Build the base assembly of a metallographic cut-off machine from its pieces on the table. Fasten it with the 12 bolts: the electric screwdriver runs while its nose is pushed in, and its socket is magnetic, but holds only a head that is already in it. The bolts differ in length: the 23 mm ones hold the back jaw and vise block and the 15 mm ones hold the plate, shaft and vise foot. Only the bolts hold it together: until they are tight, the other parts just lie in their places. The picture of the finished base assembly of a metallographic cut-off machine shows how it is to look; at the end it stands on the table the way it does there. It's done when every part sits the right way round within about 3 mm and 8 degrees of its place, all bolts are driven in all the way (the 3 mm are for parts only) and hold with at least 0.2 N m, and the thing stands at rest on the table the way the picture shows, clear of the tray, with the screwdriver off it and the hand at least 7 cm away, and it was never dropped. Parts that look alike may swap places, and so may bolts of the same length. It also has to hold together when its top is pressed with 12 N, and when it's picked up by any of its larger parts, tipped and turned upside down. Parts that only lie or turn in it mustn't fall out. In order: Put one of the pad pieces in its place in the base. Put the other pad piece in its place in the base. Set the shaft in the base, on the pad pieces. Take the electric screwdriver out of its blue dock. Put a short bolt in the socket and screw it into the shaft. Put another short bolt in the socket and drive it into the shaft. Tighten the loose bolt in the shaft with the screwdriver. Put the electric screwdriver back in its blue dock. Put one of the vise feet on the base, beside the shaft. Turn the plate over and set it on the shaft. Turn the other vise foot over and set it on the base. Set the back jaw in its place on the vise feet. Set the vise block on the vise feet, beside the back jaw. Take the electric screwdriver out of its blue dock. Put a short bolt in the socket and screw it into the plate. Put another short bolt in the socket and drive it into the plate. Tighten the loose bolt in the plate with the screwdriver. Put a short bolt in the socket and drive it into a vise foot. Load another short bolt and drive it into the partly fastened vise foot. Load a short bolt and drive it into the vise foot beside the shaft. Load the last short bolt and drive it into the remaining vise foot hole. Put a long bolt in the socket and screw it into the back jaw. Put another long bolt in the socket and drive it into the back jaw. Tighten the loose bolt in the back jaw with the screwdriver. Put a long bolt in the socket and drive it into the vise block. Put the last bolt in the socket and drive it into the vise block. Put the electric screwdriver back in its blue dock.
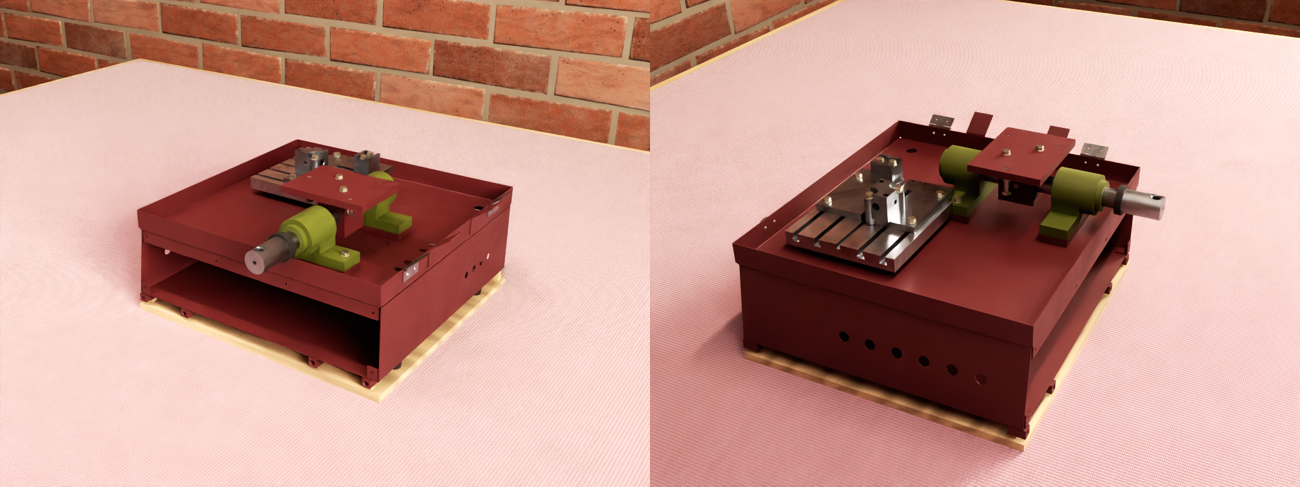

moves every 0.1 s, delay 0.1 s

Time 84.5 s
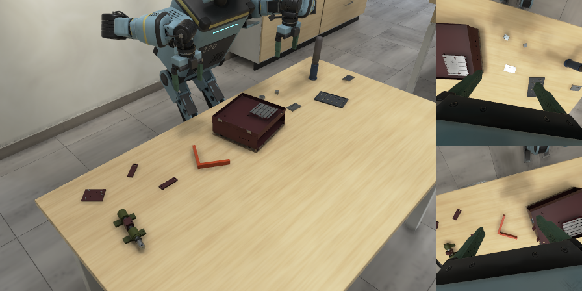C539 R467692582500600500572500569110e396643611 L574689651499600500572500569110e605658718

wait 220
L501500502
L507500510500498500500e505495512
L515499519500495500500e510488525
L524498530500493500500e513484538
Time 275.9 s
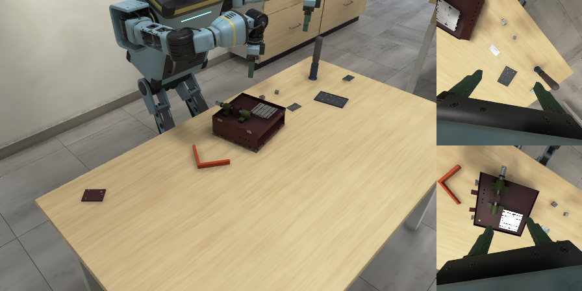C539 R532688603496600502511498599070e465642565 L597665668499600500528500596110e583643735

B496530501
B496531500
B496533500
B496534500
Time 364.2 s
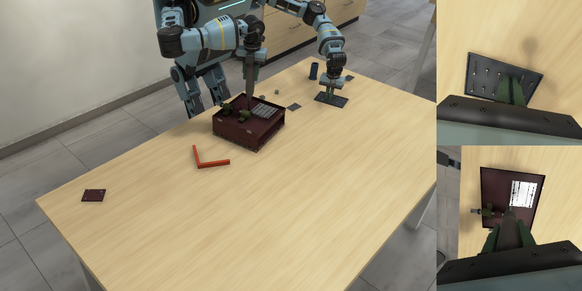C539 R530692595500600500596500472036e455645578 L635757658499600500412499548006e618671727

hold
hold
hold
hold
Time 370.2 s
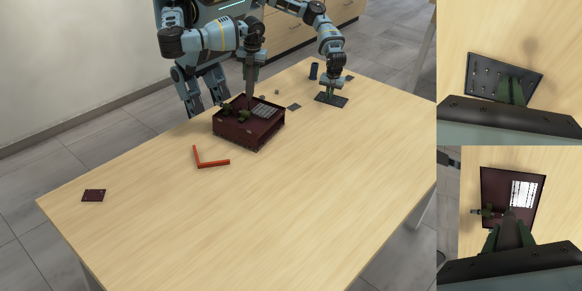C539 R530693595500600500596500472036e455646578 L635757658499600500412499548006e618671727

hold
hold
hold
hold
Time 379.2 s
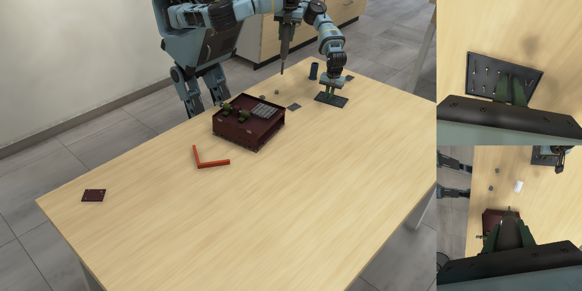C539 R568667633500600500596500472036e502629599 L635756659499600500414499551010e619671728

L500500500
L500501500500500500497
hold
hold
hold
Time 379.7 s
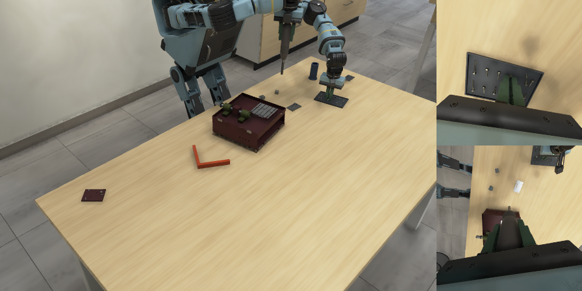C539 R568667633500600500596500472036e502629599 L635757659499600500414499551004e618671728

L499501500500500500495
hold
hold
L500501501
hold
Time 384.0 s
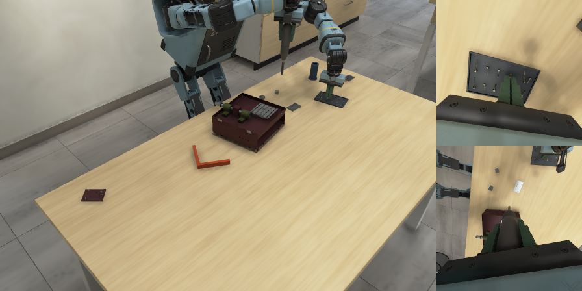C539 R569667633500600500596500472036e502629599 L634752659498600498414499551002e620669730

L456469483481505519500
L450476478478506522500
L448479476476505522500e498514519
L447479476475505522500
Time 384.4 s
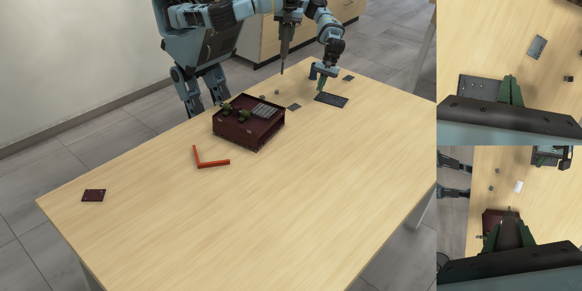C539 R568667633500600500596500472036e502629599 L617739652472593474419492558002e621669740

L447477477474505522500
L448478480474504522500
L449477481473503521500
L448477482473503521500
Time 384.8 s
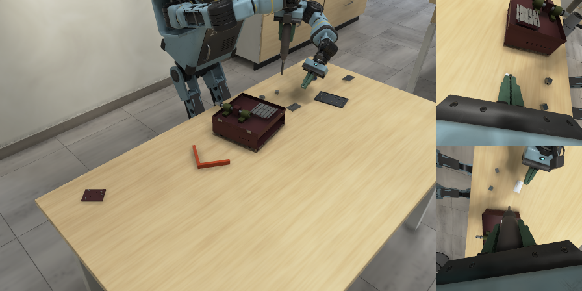C539 R568667633500600500596500472036e501628599 L594729642444564447426490567002e619678747

L450477482474503520500
L455478484476502518500
L465483487481500514500
L477489490487499510500
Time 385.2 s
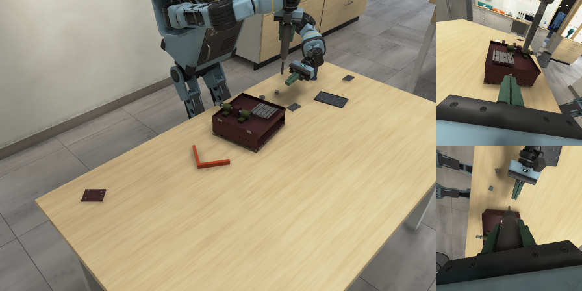C539 R568667633500600500596500472036e501628599 L573719635429523433431496572002e610696748

L488495495493500506500
hold
L500500500499500500500
hold
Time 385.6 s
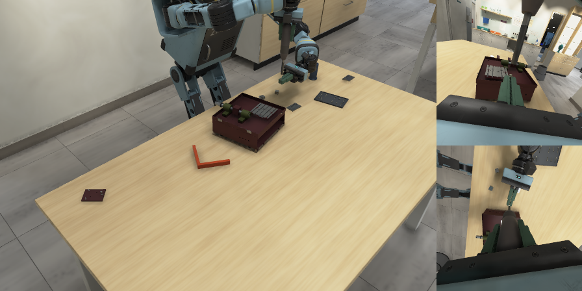C539 R568667633500600500596500472036e501628599 L567716632428508431431499572002e605703747

hold
hold
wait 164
R500500500
R500502500
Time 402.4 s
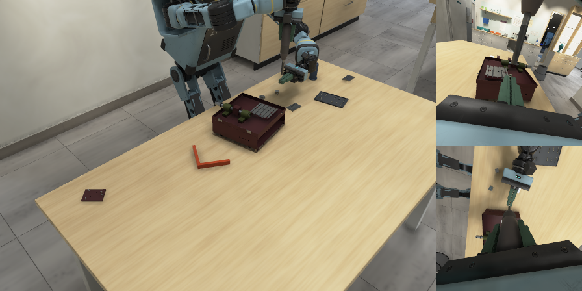C539 R568667633500600500596500472036e501628599 L567716632428508431431499572002e605703747

R499505501
R499507501
R499508501
R500506500
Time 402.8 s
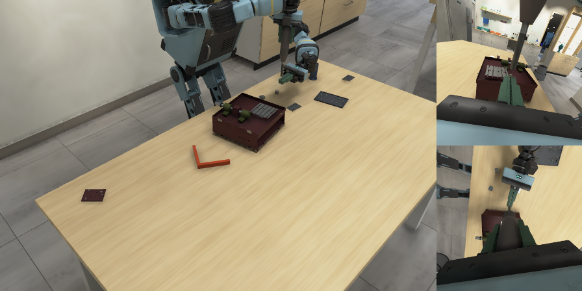C539 R568670633500600500596500472036e501630598 L567716632428508431431499572002e605703747

R500504500
R500503500 L500499500
R500503500
R500504500
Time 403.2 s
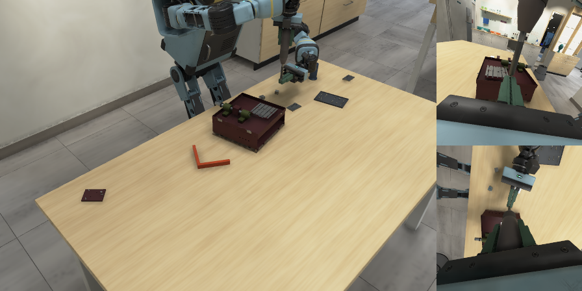C539 R568672633500600500596500472036e501631598 L567716632428508431431499572002e605703747

R499505500
R499507499
R499507499
R499505500500500500500
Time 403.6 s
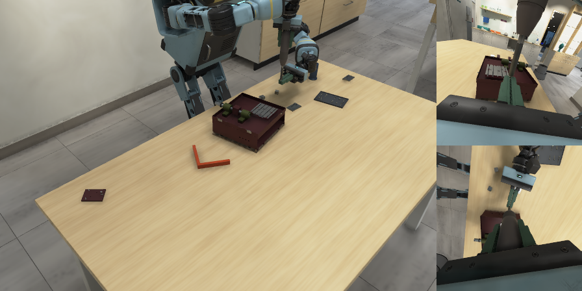C539 R568674633500600500596500472036e501632597 L567717632428509431431499572001e605703747

hold
hold
R500501500
R500499499
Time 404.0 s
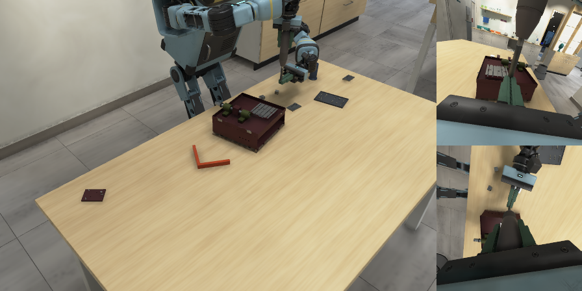C539 R568674633500600500596500473036e501633597 L568716632428509431431499572002e605703747

R499498499
R500498500
R500499500
hold
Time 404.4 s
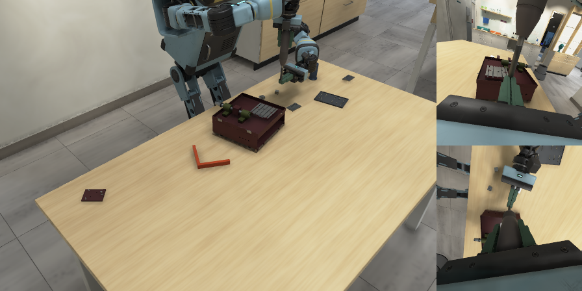C539 R568673633500600500596500472036e501632597 L568716632428508431431499572001e605703747

hold
hold
hold
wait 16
R500500501 L500500500500500500514
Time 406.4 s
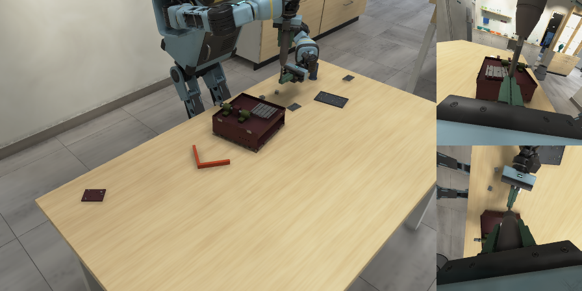C539 R568674633500600501596500472036e501632597 L568716632428508431431499572001e605703747

L500500500500500500512
hold
hold
hold
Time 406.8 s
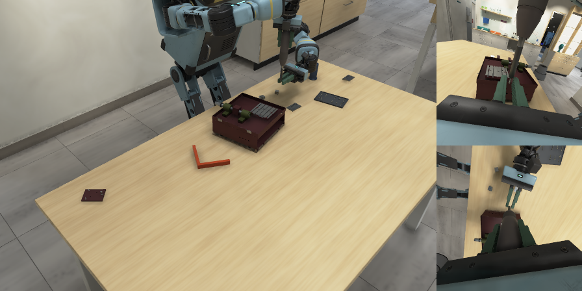C539 R568674633500600501596500472036e501633597 L568716632428508431431499572013e605703747

hold
R500498500
R500496500
R500494500
R500490501
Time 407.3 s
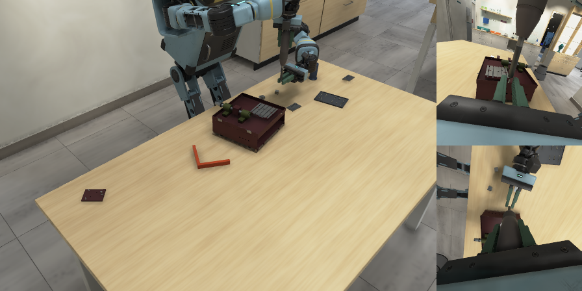C539 R568673633500600500596500472036e501632597 L568716632428508431431499572013e605703747

R499487501e499490502
R499486501
R500486501
R500488500
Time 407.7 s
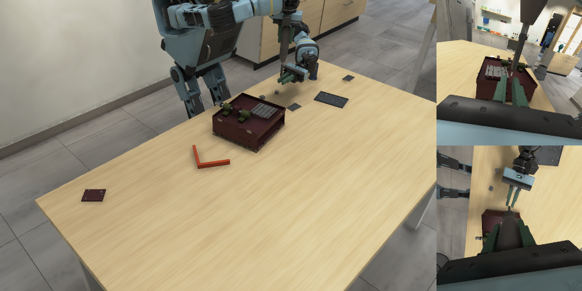C539 R568669633500600500596500472036e501629598 L567716632428508431431499572013e605703747

R500492500
R500495500
R500497500
hold
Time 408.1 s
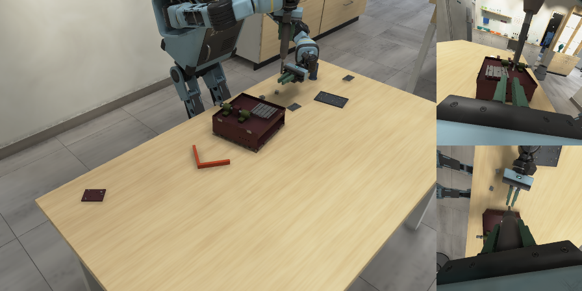C539 R568666633500600500596500472036e501628599 L568716632428508431431499572013e605703747

hold
hold
hold
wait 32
R496499498
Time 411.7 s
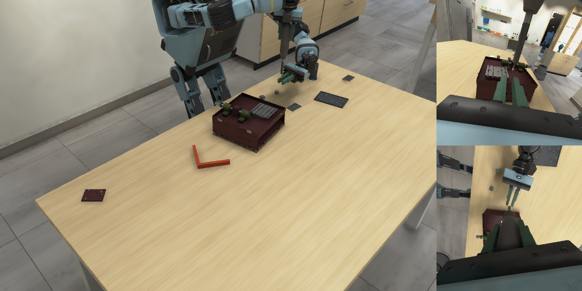C539 R568666633500600500596500472036e501628599 L568716632428508431431499572013e605703747

R487500492
R476501485
R465502478
R457503474
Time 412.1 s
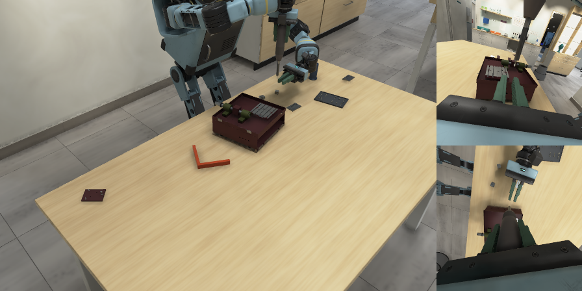C539 R561667629500600500596500472036e496629595 L568716632428508431431499572013e605703747

R454505472e453506476
R453506472 Le502498500
R452505473
R452504474
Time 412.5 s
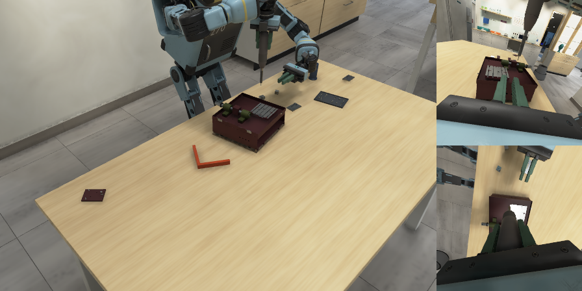C539 R541670616501600500596500472036e476632584 L568716632428508431431499572013e605702747

R454503474e448506491
R455504473
R456503473
R457504474
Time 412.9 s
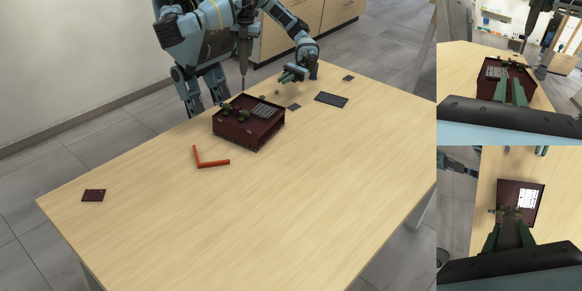C539 R521672605501600500596500472036e453636579 L568716632428508431431499572013e605701747

R463502477
R470503481
R481506488
R491507494 L500500500
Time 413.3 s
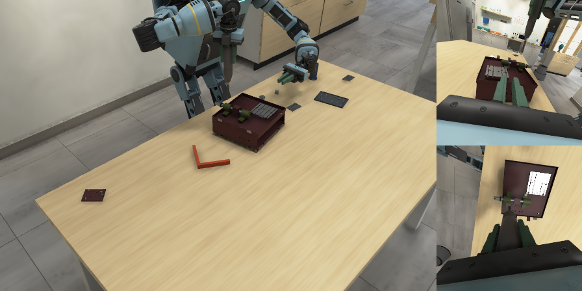C539 R506674595500600500596500472036e435640580 L567716632428508431431499572013e605702747

R497506498
R499504499
R499502499
hold
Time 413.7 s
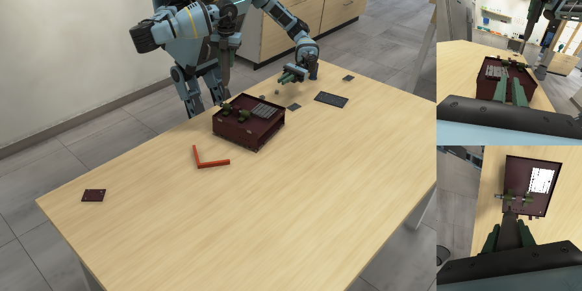C539 R505677594500600500596500472036e431642581 L567716632428508431431499572013e605702747

R500499500
hold
hold
hold
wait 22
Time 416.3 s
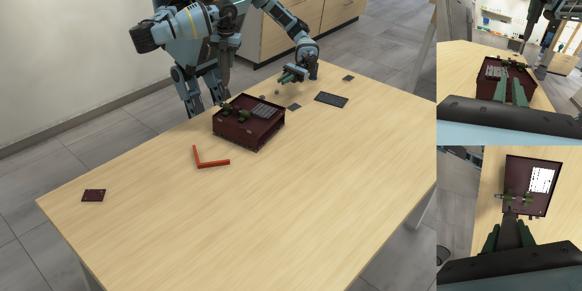C539 R504677594500600500596500472036e431642581 L567716632428508431431499572013e605702747

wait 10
R500502500
R500506501
R499511501
R499514501
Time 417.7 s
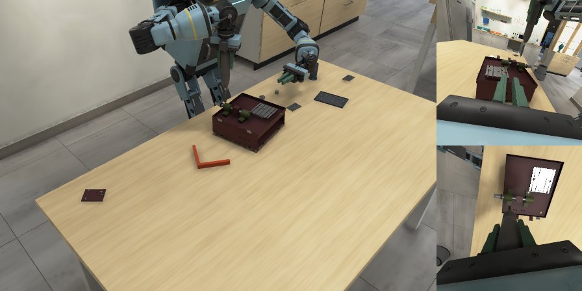C539 R504679594500600500596500472036e431642581 L567716632428508431431499572013e605702747

R499514500
R500513500
R500512500
R499510500
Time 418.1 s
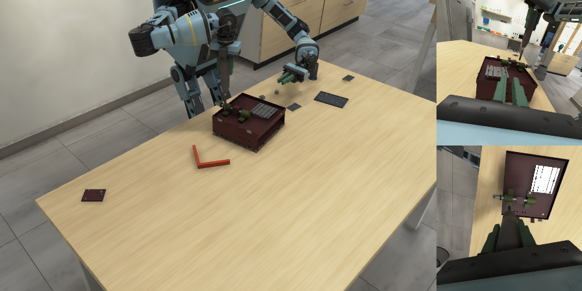C539 R504686594500600500596500472036e430645581 L567716632428508431431499572013e605702747

R499506500
R500504501
R500502501
R500501501
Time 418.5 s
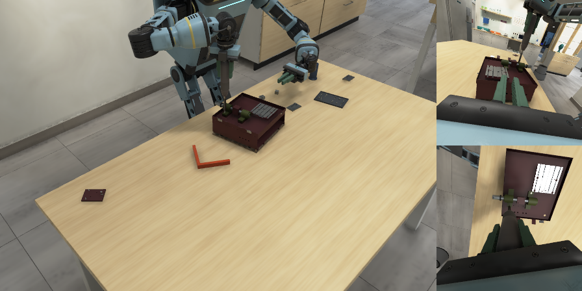C539 R504689594500600500596500472036e429646581 L567716632428508431431499572013e605702747

R500500500
R501499499
hold
R501499501
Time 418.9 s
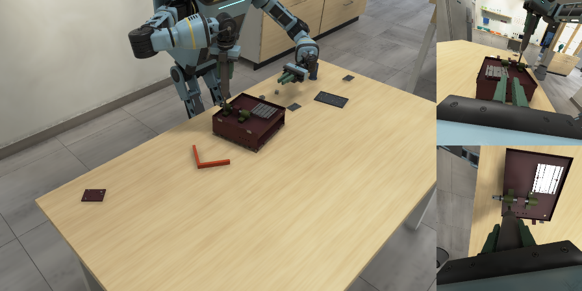C539 R504690594500600500596500472036e429647581 L567716632428508431431499572013e605702747

R500499502
R498499502
R498499500
hold
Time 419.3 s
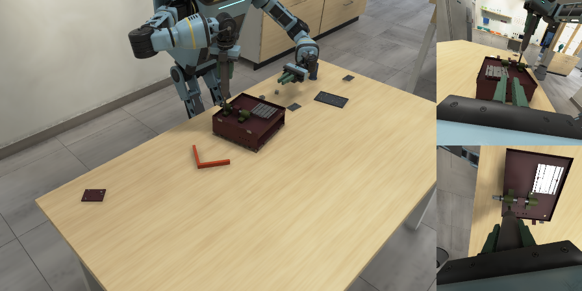C539 R504690595500600500596500472036e429647581 L567716632428508431431499572013e605702747

R499499498
R500499498
R501499499e501496499
hold
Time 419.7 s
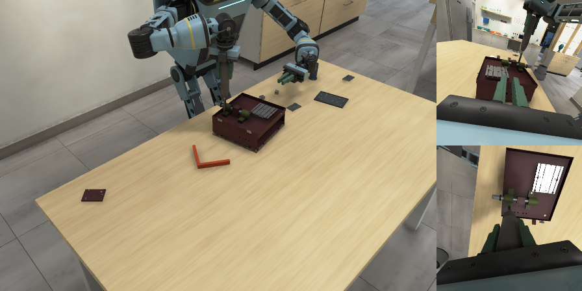C539 R504690594500600501596500472036e428647581 L567716632428508431431499572013e605702747

R501499501
R501499501
hold
hold
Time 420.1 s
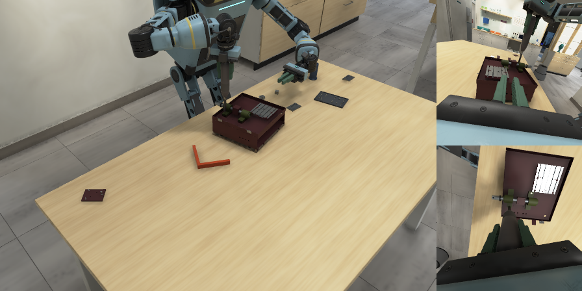C539 R504690594500600500596500472036e429646581 L567716632428508431431499572013e605702747

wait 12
R500499500
R500501500
hold
R500500501
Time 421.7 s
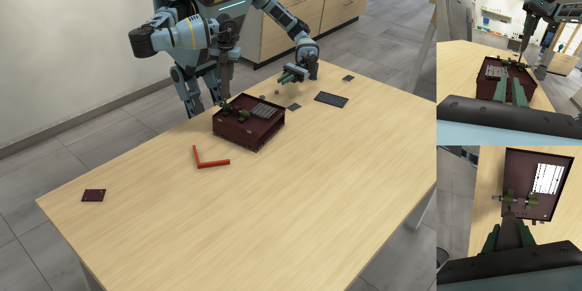C539 R504691594500600500596500472036e429646581 L567716632428508431431499572013e605702747

hold
R500500500
R500500500
R500501500
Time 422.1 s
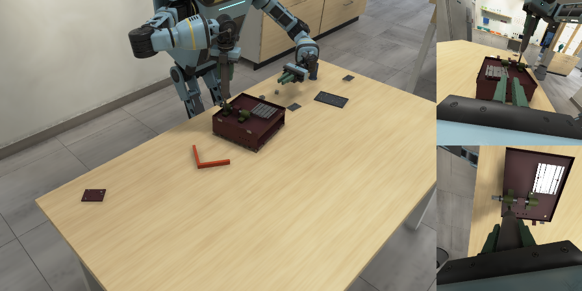C539 R504691594500600500596500472036e429646581 L567716632428508431431499572013e605702747

hold
R500500501
hold
hold
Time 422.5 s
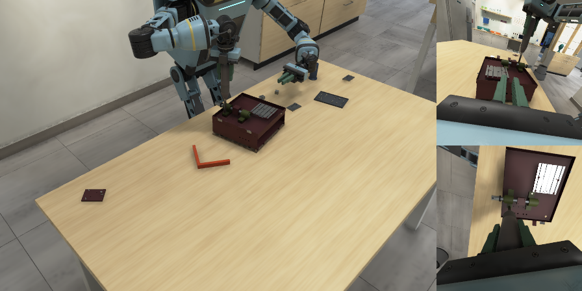C539 R504692594500600500596500472036e429647581 L567716632428508431431499572013e605702747

R500499500
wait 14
R500500500
R500501500
R500502500
R499503500
hold
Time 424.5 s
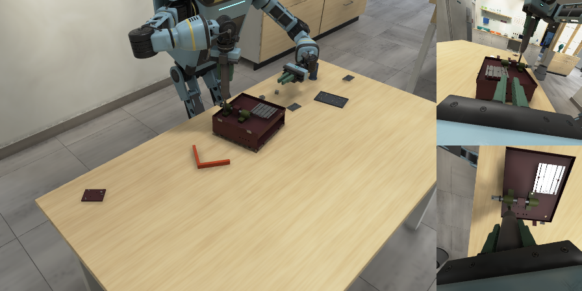C539 R504692594500600500596500472036e429647581 L567716632428508431431499572013e605702747

R500502500
hold
R500503500
hold
